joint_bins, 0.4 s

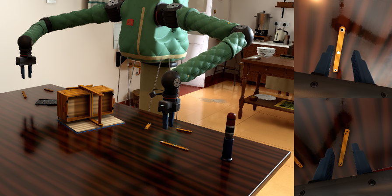R joints 58 65 -71 108 -107 84 -43, 698 -410 137, 0 0 -100, 100 -9 0, 34. L joints 67 75 -88 92 83 -70 108, 692 646 90, -1 0 -100, -100 1 1, 34. Torso joints 756. Camera 1955 1449 631, -78 -57 -27, -60 80 5

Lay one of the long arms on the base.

114 137 124 119 124 108 181 78 132 123 112 116 131 142 131 80 126
